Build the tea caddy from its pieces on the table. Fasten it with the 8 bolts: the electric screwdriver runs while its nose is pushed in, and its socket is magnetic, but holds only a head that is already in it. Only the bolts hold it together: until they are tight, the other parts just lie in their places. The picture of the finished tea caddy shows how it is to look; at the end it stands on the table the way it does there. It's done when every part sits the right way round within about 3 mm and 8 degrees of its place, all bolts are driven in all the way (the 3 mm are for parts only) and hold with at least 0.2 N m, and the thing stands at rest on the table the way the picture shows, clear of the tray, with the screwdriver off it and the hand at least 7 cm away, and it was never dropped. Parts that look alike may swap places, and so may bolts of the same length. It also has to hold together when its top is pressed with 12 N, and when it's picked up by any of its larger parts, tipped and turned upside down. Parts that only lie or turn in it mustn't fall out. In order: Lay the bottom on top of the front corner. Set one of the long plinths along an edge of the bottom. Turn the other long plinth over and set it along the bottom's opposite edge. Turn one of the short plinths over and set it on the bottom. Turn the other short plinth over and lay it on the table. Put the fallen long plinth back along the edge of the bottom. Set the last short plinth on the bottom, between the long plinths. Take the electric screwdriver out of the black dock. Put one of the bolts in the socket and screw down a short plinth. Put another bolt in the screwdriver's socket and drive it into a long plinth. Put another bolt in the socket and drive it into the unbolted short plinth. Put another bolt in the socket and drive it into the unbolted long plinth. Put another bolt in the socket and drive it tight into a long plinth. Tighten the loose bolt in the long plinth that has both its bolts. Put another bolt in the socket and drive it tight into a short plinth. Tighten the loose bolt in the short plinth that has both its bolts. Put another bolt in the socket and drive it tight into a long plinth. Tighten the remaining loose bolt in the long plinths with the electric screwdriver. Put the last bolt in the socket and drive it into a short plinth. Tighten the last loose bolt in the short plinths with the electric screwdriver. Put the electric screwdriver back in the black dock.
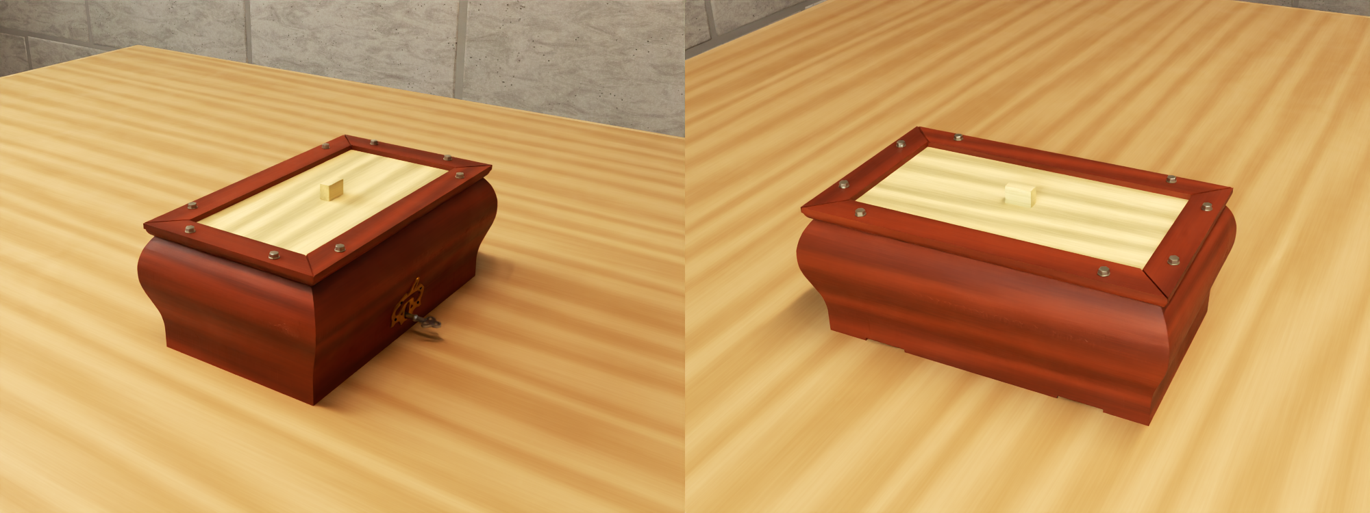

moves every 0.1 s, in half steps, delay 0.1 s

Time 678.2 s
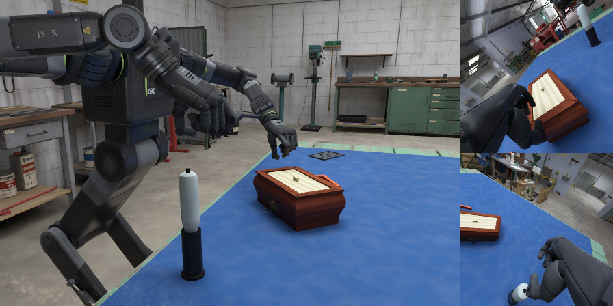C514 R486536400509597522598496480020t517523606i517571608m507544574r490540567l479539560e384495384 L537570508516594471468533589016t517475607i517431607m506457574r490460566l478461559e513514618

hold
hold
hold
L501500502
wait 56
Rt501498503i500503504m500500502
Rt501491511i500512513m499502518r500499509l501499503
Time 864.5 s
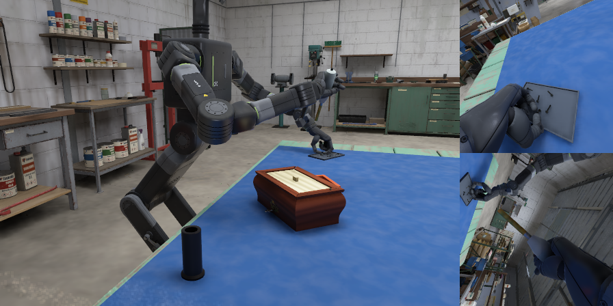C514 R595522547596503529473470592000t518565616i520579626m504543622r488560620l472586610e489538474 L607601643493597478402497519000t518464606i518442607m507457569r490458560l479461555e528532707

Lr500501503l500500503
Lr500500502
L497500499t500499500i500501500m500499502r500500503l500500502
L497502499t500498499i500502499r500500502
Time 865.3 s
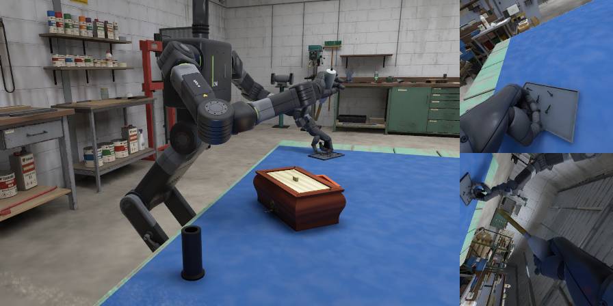C514 R595522547596503529473470592000t518565616i520579626m505543622r488560620l472586610e489538474 L607602643493597478402498519000t519460604i519446605m507456571r490459563l479461557e528533706

Rm501492496 Li500502500m500500497r500500497
Lm500500497r500500497l500500498
Lt499497499i500503500m500500497r500500497l500500498
Lm500500497l500500498
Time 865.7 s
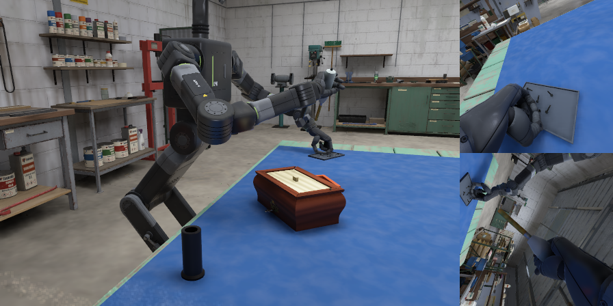C514 R595522547596503529473470592000t518565616i520579626m504543622r488560620l472586610e489538474 L607602643494597478402498519000t519460604i519446606m507456567r490460559l479461554e528533706

Rt502523484 L496508500m500500497r500499497l500499498
Rm501491495 Lt500496498m500500497
L496508500m500499498l500499499
Rm501492496 Lr499499499l500499499
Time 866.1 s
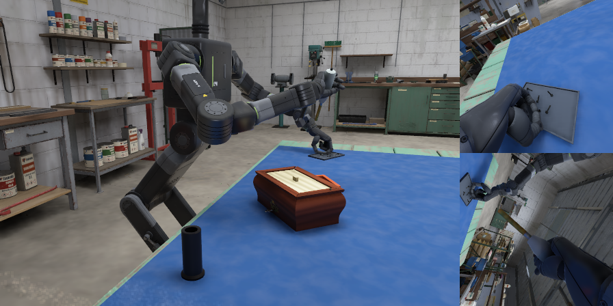C514 R595522547596503529473470592000t518565616i520579626m505543622r488560620l472586610e489538474 L607602643494597478402498519000t518460605i519447606m507455563r490458556l478459551e528533706

hold
Lr500498499l500499499
hold
hold
Le492514497
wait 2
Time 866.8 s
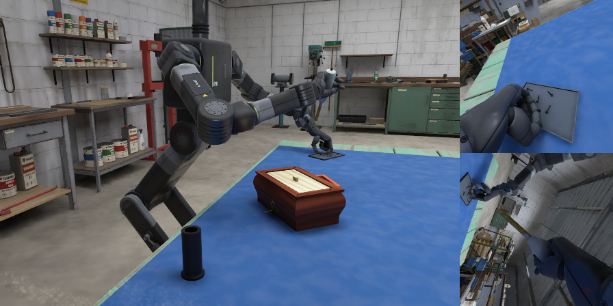C514 R595522547596503529473470592000t518565616i520579626m504543622r488560620l472586610e489538474 L607602643494597478402498519000t518460605i519447606m507455563r490457556l478458551e527534706

Lt500496499
L496506500
hold
hold
hold
L496508500
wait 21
L496504500t500491495i501507496m500500501r500500501l500500501
L496498500t502485491i503513492
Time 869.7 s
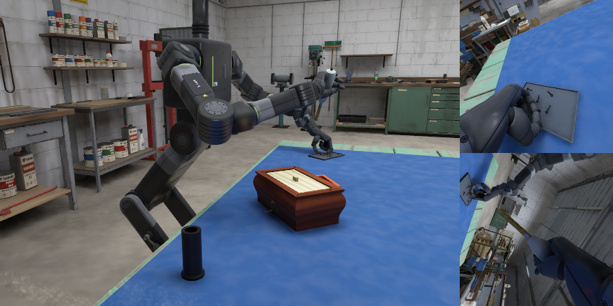C514 R595522547596503529473470592000t518565616i520579626m504543622r488560620l472586610e489538474 L607602643494597478402498519000t518460605i519446606m507455563r490457556l478458551e527534706

L496490500t502484490i503514491
L497480497i503515490m500500499r499500500
L499468496r499500499
L499464496
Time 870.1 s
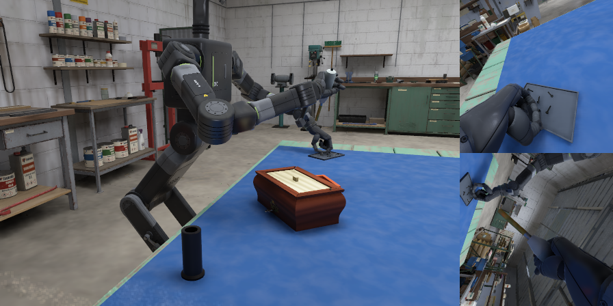C514 R595522547596504529473470592000t518565616i520579626m504543622r488560620l472586610e489538474 L607598643493597478402497519000t518459605i519446607m507455563r490457557l478458551e528532707

L499470498l501500499
L499484498
hold
hold
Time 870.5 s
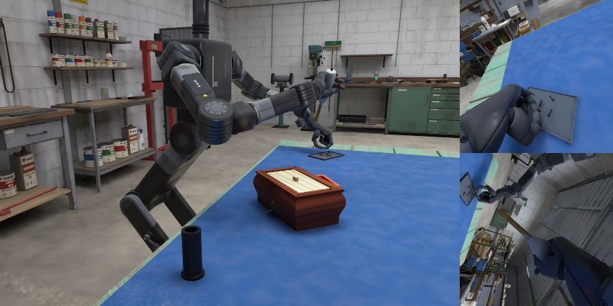C514 R595522547596504529473470592000t518565616i520579626m504543622r488560620l472586610e489538474 L607595643493597478402497519000t518459605i519446607m507455563r489457556l478458551e528530708

hold
hold
hold
hold
Ri501496500
hold
hold
hold
hold
hold
hold
hold
hold
Rm501491495
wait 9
Ri499496500
hold
hold
Rm501492496
hold
hold
L497494497497500499500
L493490492494498500500
L487482483489494500500i503515489
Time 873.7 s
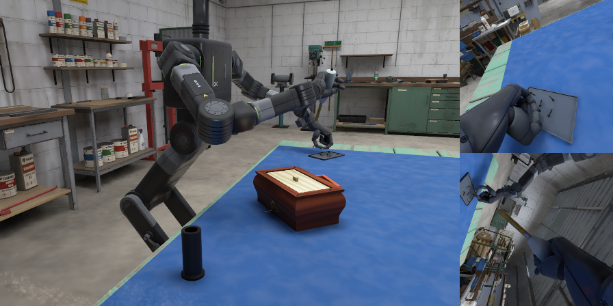C514 R595522547596504529473470592000t518565616i520579626m504543622r488560620l472586610e489538474 L607595643493597477402498519000t518459605i519446607m507455563r489457556l478458551e528529708

L482472469481492501500
L477464457472490500500
L478460448468488500500e478512504
R499498503i501496500 L477460447466486500500
